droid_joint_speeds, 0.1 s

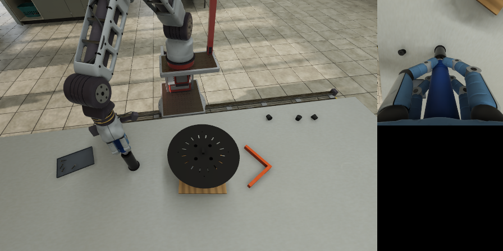R joints 24 42 83 -1 54 -44, 888 -266 155, 2 -2 -100, 94 34 1, 7, tips 18 -11 145, 18 12 145, -18 5 145, -18 -6 146. Torso joints 380. Base. Camera 1235 -56 672, -62 6 -78, 13 99 -3

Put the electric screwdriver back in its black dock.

[0.00, 0.02, 0.02, 0.00, -0.04, 0.00, 1.00, 0.000, 0.000, 0.000, 0.000, 0.000, 0.000, 0.000, 0.000, 0.000, 0.000, 0.000, 0.000, 0.000, 0.000, 0.000, 0.00]
